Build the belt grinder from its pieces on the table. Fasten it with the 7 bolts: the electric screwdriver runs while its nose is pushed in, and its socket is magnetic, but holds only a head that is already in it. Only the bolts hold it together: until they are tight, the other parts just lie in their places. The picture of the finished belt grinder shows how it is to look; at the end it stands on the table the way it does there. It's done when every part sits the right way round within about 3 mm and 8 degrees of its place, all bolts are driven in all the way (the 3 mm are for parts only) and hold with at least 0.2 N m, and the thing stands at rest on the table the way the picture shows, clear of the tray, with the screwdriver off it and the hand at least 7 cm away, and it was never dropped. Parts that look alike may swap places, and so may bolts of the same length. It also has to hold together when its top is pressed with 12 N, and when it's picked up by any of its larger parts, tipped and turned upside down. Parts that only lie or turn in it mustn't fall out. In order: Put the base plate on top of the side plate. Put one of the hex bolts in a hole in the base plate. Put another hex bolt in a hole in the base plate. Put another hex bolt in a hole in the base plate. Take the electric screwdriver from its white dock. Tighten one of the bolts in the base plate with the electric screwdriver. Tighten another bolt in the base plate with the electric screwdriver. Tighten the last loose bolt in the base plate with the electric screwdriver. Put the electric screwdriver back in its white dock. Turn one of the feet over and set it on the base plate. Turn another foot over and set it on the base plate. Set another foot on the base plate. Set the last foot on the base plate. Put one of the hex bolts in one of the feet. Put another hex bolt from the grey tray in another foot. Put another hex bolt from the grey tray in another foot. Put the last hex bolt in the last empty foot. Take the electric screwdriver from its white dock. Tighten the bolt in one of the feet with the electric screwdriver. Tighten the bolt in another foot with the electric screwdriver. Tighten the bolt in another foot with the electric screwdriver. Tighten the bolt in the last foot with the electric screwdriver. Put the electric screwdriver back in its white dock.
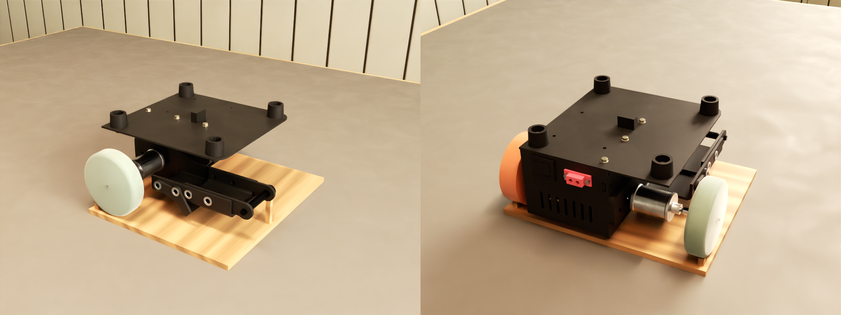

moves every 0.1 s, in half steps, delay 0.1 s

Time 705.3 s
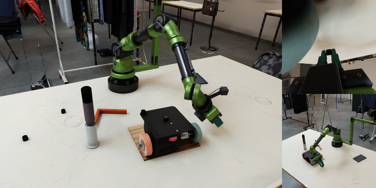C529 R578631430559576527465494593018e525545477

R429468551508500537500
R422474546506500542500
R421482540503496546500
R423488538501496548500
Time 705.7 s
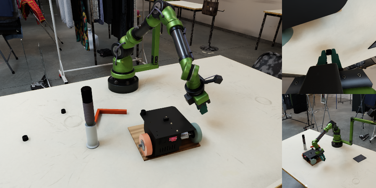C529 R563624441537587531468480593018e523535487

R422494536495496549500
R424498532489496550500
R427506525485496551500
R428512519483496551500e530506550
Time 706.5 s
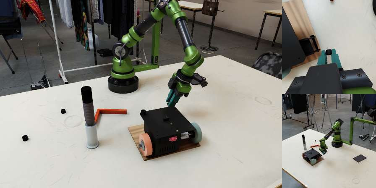C529 R531626452467593513481480596018e531532508

R443532498471496537500e524520523
R451530499474494532500e520520515
R464528499481494523500e517518508
R474526500486496514500e514516500
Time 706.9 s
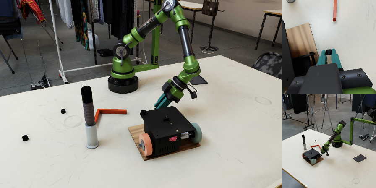C529 R519633452441581493481495598018e537536514

R486520500491498509500e507510495
R494514501
R498510500e498500488
R500506500
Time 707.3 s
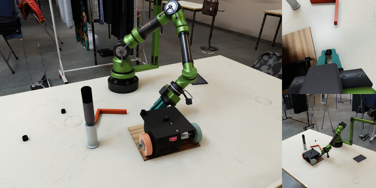C529 R515637452435575486479500598018e539539513

hold
R500502500
hold
hold
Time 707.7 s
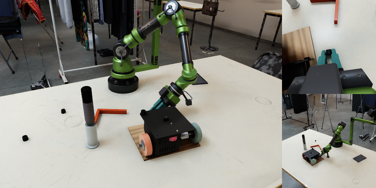C529 R515638452436575486479500598018e538539512

hold
hold
hold
hold
hold
hold
R500500500500500500515
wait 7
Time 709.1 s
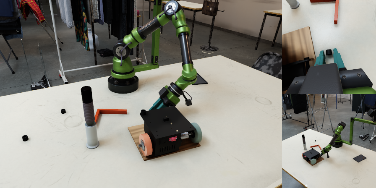C529 R515638452436575486479500598033e538539512

hold
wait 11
R500500500501500494500
R500500500502500488500
R500500500506500475500
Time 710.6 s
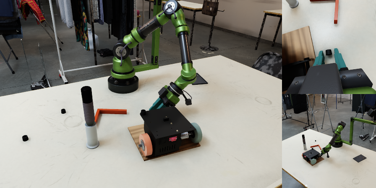C529 R515638452438577487479500598033e538538512

R500500500509500462500
R500500500509500454500
R500500502511500450500
R500500502511500450500
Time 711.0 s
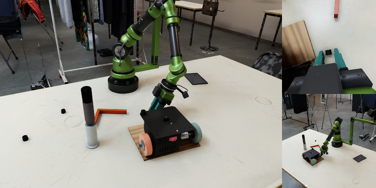C529 R515638452463593492479500598033e526528507

R502502500511500450500
R502502500511500450500
R500498500511500450500
R500496500513500450500
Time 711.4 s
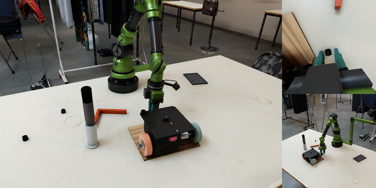C529 R515639452501600500479500598033e507519498

R502494500511500450500
R502492500510500448500
R500490500510500448500
R496488499511500450500
